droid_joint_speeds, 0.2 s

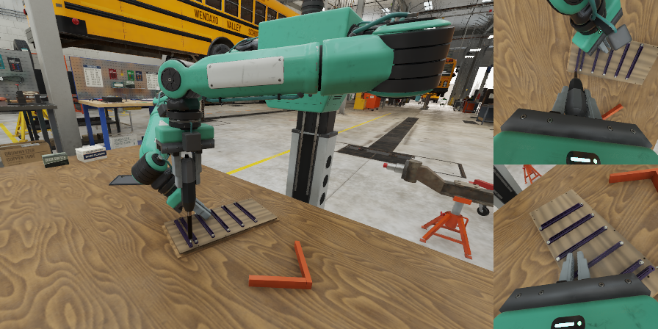R joints 56 25 -88 72 -69 73 -103, 507 -50 791, -52 48 -71, 68 74 0, 8. L joints 78 18 -91 84 -101 84 -39, 616 21 955, 1 0 -100, -96 28 -1, 30. Torso joints 724. Base. Camera 887 406 1155, -74 -59 -33, -64 77 4

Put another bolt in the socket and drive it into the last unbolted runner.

[0.00, 0.00, 0.00, 0.00, 0.00, 0.00, 0.00, 0.92, -0.03, 0.00, -0.01, -0.01, -0.02, -0.03, -0.01, 0.82, 0.000, 0.000, 0.000, 0.00]
